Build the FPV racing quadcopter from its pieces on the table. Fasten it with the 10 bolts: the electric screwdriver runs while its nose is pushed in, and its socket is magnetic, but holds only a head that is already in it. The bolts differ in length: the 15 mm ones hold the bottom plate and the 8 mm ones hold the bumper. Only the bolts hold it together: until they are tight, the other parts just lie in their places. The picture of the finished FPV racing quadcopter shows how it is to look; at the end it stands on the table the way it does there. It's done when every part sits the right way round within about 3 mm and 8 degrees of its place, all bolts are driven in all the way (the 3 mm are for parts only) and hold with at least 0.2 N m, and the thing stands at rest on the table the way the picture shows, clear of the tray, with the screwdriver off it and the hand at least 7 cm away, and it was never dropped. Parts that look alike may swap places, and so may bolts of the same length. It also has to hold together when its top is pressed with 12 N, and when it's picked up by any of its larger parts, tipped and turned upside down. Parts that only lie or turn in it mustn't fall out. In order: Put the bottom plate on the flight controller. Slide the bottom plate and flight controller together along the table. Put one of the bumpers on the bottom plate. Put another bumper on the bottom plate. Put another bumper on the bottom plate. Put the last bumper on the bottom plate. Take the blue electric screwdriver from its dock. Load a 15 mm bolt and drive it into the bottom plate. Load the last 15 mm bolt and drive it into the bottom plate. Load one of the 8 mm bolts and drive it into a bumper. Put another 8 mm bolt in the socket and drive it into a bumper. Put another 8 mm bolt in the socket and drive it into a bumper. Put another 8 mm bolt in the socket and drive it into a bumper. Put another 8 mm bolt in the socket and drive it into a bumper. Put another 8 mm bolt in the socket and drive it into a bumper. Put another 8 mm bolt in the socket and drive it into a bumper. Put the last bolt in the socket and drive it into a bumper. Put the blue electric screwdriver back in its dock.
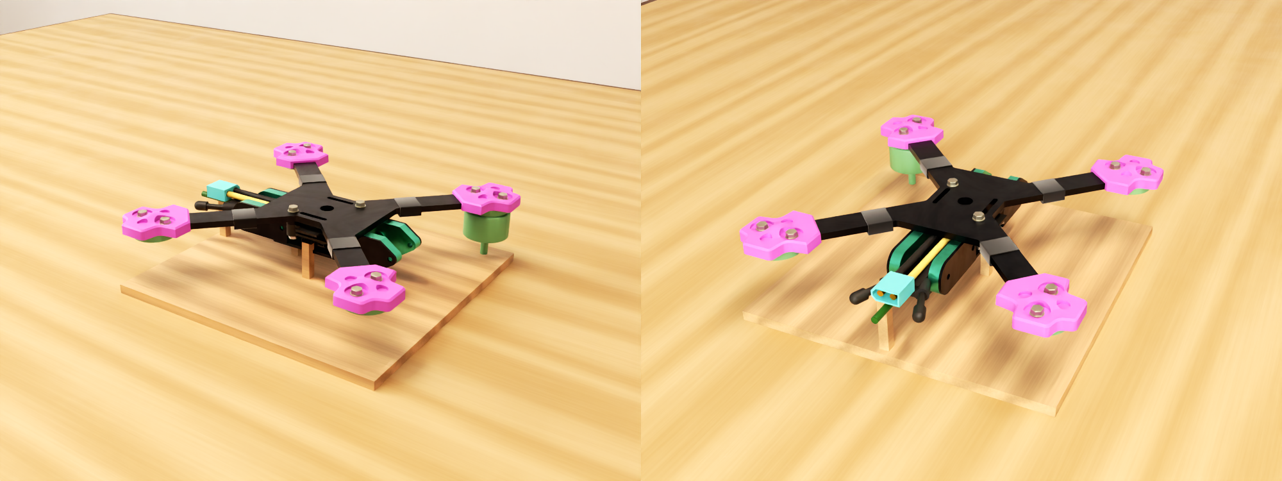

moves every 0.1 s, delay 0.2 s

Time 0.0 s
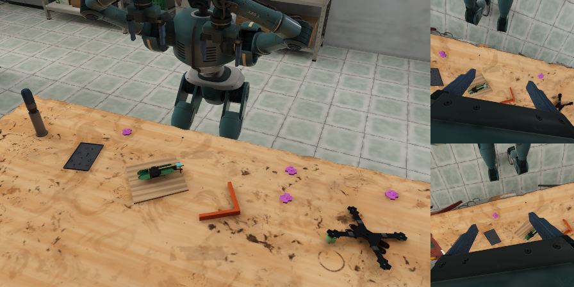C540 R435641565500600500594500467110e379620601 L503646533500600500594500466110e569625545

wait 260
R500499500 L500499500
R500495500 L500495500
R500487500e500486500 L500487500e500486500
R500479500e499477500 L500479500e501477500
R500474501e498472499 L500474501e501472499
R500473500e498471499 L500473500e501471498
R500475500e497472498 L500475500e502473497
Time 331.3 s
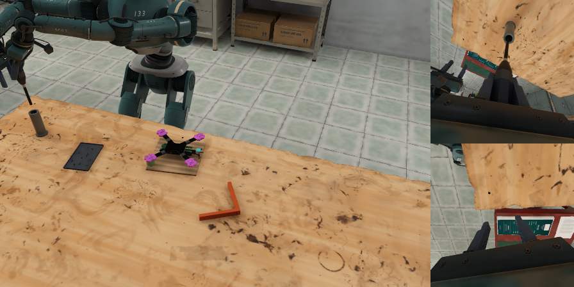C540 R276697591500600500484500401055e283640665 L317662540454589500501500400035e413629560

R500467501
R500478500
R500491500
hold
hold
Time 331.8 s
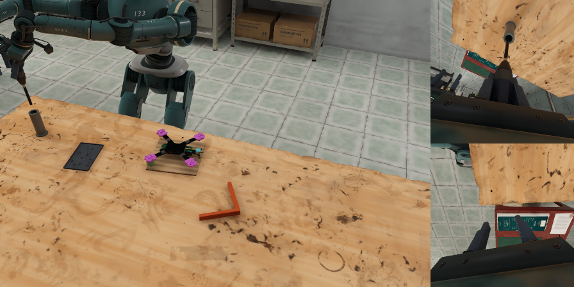C540 R276684591500600500484500401055e283639665 L317662540454589500501500400035e413629560

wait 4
B500502500
B501507500
B502513500
B503519500
B503525500
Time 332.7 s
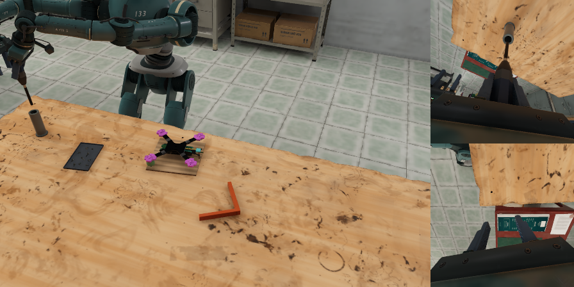C540 R278684590500600500484500401055e286639664 L319662539454589500501500400035e416629559

B503529500
R501499500 B504532500
B504533500
B504533500
B504532500
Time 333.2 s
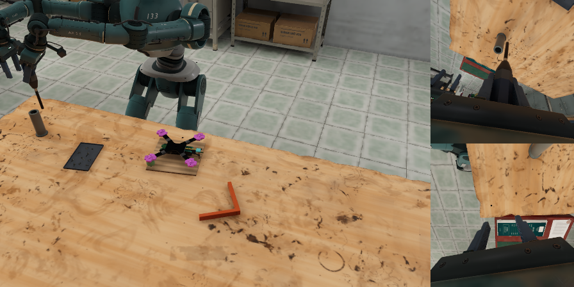C540 R293684582500600500484500401055e300639656 L334662532454589500501500400035e430629552

B504530500
B504525500
B503521500
B502515500
B501509500
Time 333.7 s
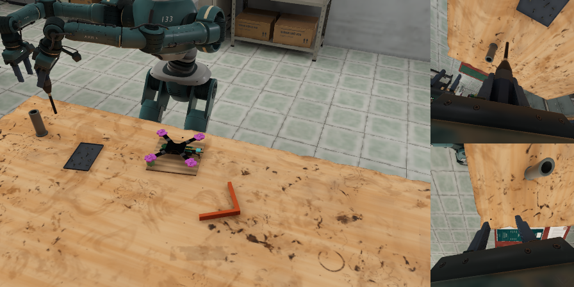C540 R306684576500600500484500401055e312639650 L347662525454589500501500400035e442629545

B500503502
B500500512
B500500527
B500500543
B500500555
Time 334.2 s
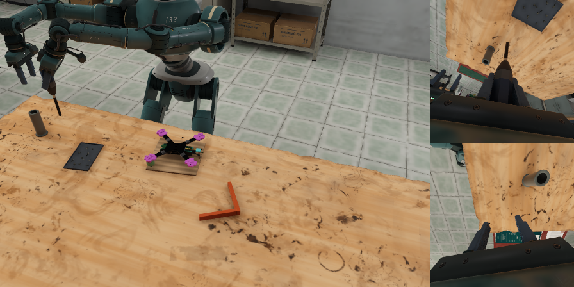C540 R311684569500600500488500401055e315639643 L354662520455589498505500400035e449629543

B500500563
B500500567
B500500564
B500501557
B500501546
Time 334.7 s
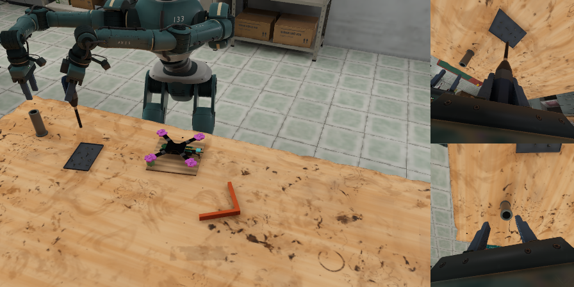C540 R329684537500600501512501401055e316639610 L382662500456589488528501404035e469629545

B500500532
B500499516
hold
hold
hold
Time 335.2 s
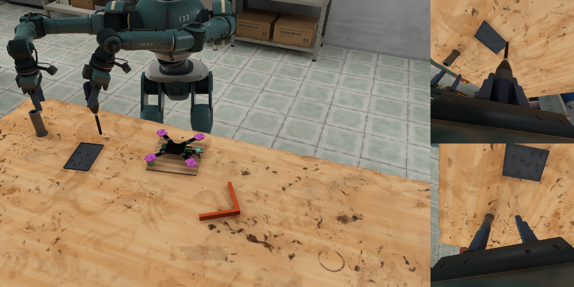C540 R339684525500600501522501403055e318639596 L396662494457589483538501407035e478629548

hold
hold
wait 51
R502503499500501500496 L504499501500499500500
R506508496500503500500 L511499503500496500500
R513515492500505500488 L522498505500492500500
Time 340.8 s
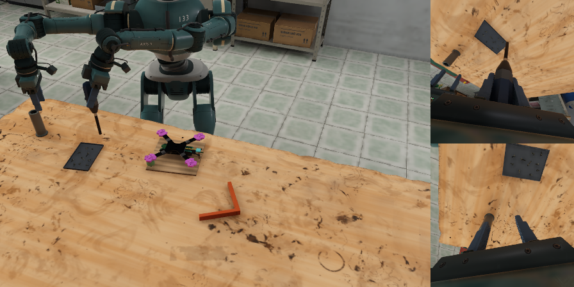C540 R339684525500600500522500402055e318639596 L396662494458589483538500407035e479629547

R520522488500508500500 L533497507500488500500
R524528486500510500489 L540499509500485500500
R525529484499510500500 L541501509501484500500e547495494
R526528484499510500490 L542501509501484500500
R526528483500511500500 L544499509501484500500
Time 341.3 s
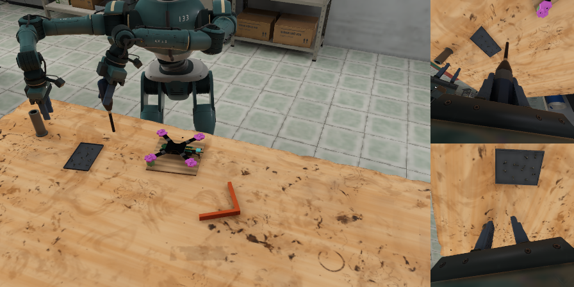C540 R347694520500600501510501401032e320638590 L410662497461589475554500416035e497629542

R526527482500511500490 L545498509501483500500
R527524481499511500500 L544498509500484500500e537492506
R524519484499509499496e513502476 L537499508500486499500
R517511489500506499500 L526499506501490499500
R510506494499504500500 L514499503501494500500
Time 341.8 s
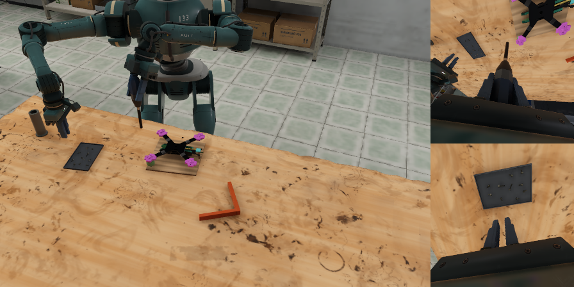C540 R362710511500600501489501401013e327640575 L434662502470589465577500436035e521626543

R504503498 L506500501
hold
hold
R500499500 L500499500
hold
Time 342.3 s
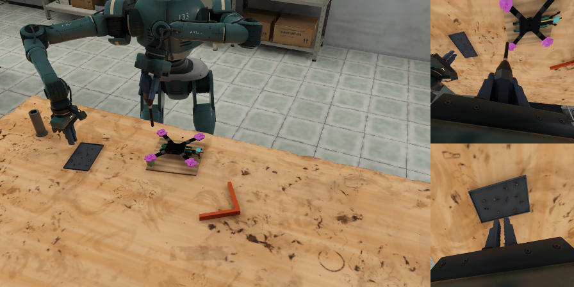C540 R367713507500600500483500401009e330640570 L441662504474589463583501445035e527624544

hold
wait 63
R500500500500498500500
R502502499500492500500
R504505499500483500500
R506508499500472500500
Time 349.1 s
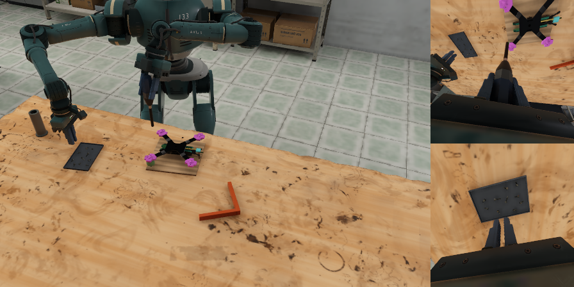C540 R367713507500600500486500401009e330640570 L441662503474589463583501444035e527624544

R508510498501464500500
R509511498500461500500
R510511498500461500500
R509511498500460500500e506502492
R508511498500460500500
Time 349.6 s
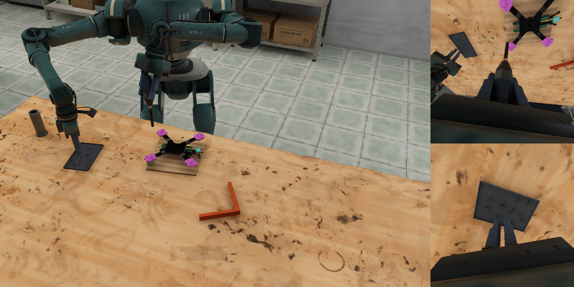C540 R371719506500600501552500414009e332642566 L441662503474589463583501444035e527624544

R509511499500460500500
R508510499500464500500
R506507499500472500500
R504505500500483500500
R502502500500492500500
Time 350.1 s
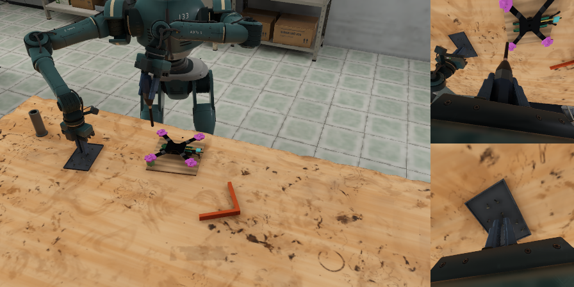C540 R375724505500600500594500466009e335644563 L441662503474589463583501444035e527624544

hold
hold
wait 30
R500501500
R500502499500499500503
R500503499499499500503
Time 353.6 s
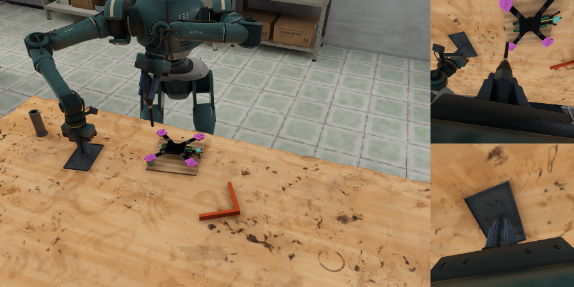C540 R376725505500600500596500473009e335644562 L441662503474589463583501444035e527624544

R500504499499499500496
R499505500500499500500
R500505500
R500504500
R500504500
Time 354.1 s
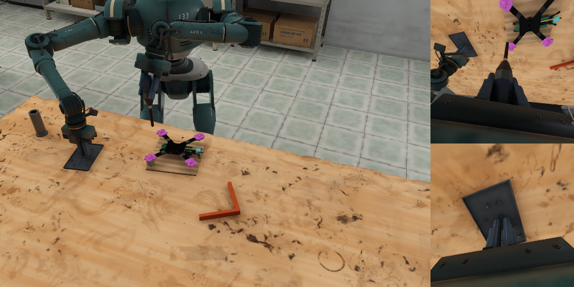C540 R376727505500600500597500475007e336645562 L441662503474589463583501444035e527624544

R500504500
R500504500
R500500500
hold
hold
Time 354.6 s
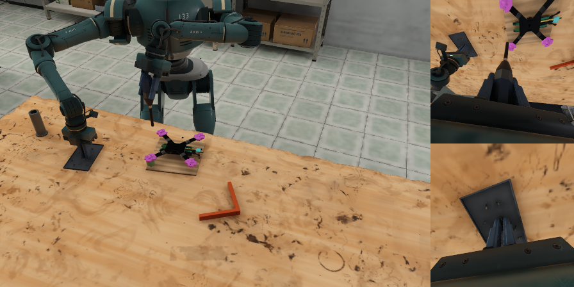C540 R376728505500600500597500475007e336646562 L441662504474589463583501444034e527624544

hold
hold
hold
R500500500500500500493
hold
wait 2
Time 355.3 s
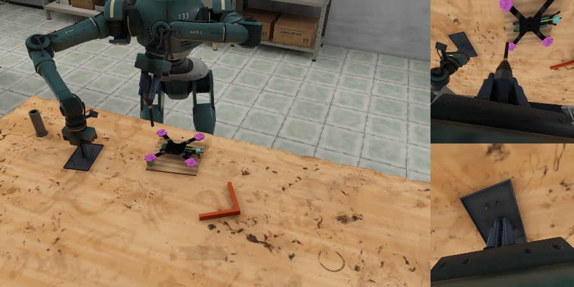C540 R376728505500600500597500475003e336646562 L441662503474589463583501444034e527624544

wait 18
R500497500
R500491500
R502485502501503496500
R506483505504509490500
R509483507506514484500
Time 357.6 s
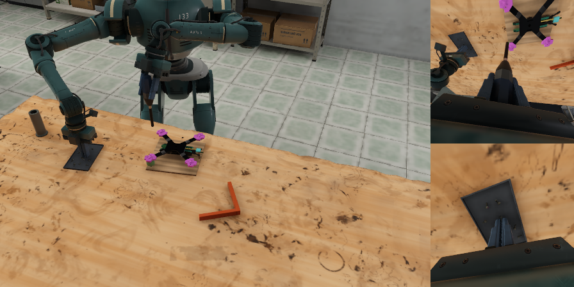C540 R376726505501600500597499474002e335645563 L441662503474589463583501444034e527624544

R511483508507517480500
R512485509508519478500
R513486509509520478500
R513487508509520477500
R513489508508520477500
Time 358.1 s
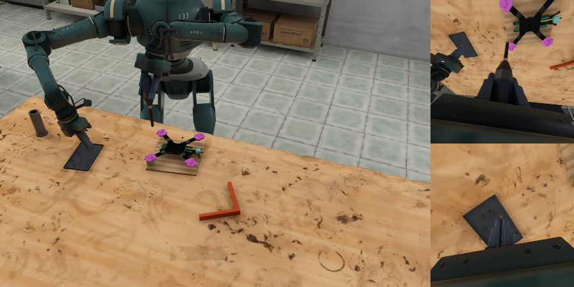C540 R382717509535593507579474445002e329646571 L441662503474589463583501444034e527624544

R514490510508520477500
R514490510509520477500
R514491510509519477500 L496499502
R514493510508520477500 L489499504
R513494510508520477500 L480499508
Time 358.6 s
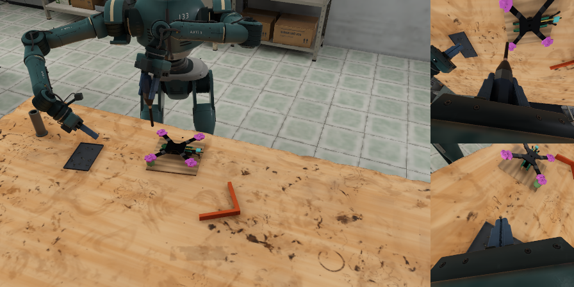C540 R389710514573568500537460416002e324650582 L441662503474589463583501445034e526624544

R512493510508520477500 L470499512
R512493509508520477500 L463499514
R512495508508519477500 L459499515
R511495506508519478500 L459500514e462495501
R511495506508518479500e498503509 L460500513
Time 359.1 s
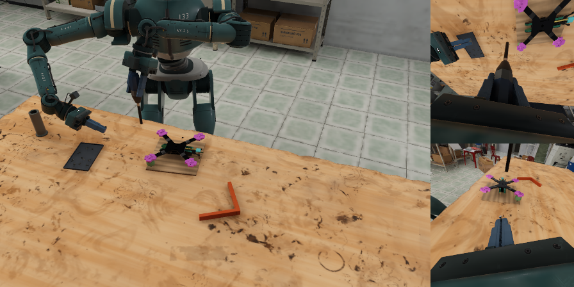C540 R397707519591533475485470406002e320653593 L426662509475589463583501445034e511623542

R512495505507517481500 L466502511
R513495502506516483500 L479507508
R516497498505512486500 L490508504
R519499493504508491500 L497504501
R518499491502504496500
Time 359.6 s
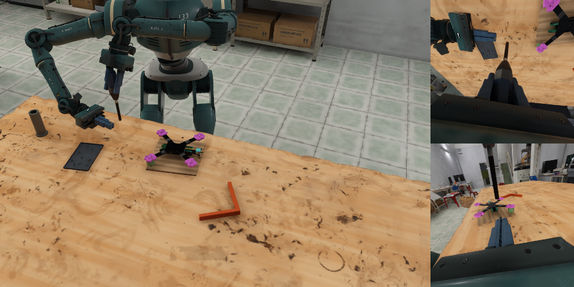C540 R403705522587508451452493413002e319655597 L409664515475589463583501445034e497622543

R514500491
R509500494 L500499500
hold
hold
R500499500
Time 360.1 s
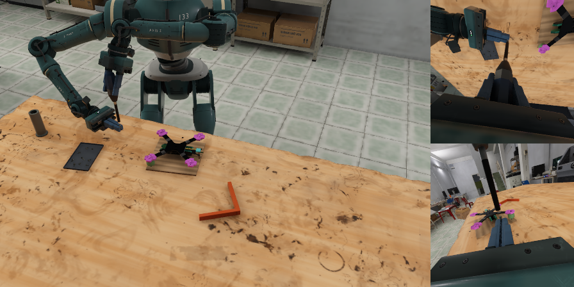C540 R411705518583503445445500417002e322661593 L408666515474589463583501445034e496623543

hold
R500500500
hold
hold
R500500500
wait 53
L501500500
L501501499
L502502499
L501503500
